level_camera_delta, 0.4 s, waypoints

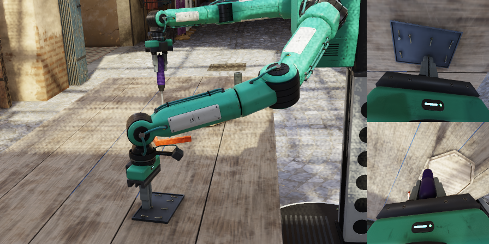R -118 387 1945, 0 99 -11, 81 6 58, 33. L -125 574 1087, 0 100 0, -32 0 -95, 2. Base. Camera 589, -2 31 95, 100 5 0

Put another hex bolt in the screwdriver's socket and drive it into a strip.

R500503480512500500490 L500499500500500500498 B500500500
